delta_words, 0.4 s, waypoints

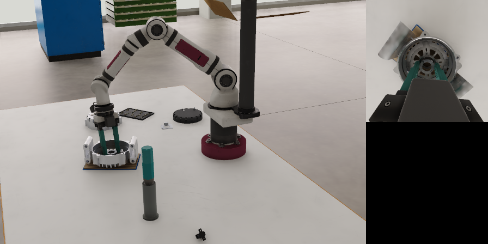R -278 756 1669, 10 99 -13, -83 2 -55, 39. Camera 1561, -1 36 93, 100 2 0

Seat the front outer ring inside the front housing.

R right 1 down 7 near 2 close 10
